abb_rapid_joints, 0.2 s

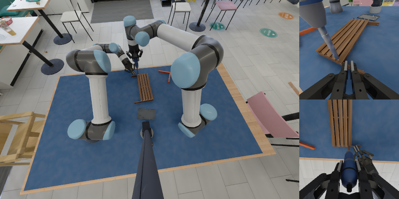R joints 29 27 75 101 90 26, 587 22 227, 0 0 -100, -5 100 0, 30. L joints 8 51 66 67 56 19, 602 68 42, -72 -46 -52, -50 86 -9, 5. Camera -99 -8 842, 43 -6 -90, -13 -99 0
T_ROB_R: MoveAbsJ [28.8,26.5,74.7,101.3,90.1,26.0], vmax, fine, tool0;
T_ROB_R: g_MoveTo 30.1;
T_ROB_L: MoveAbsJ [8.4,51.5,66.4,67.0,55.7,18.9], vmax, fine, tool0;
T_ROB_L: g_MoveTo 5.4;

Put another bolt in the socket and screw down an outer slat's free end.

T_ROB_R: MoveAbsJ [28.8,26.6,74.7,101.3,90.1,26.1], vmax, fine, tool0;
T_ROB_R: g_MoveTo 0.1;
T_ROB_L: MoveAbsJ [8.4,51.5,66.9,68.0,55.6,18.9], vmax, fine, tool0;
T_ROB_L: g_MoveTo 7.6;
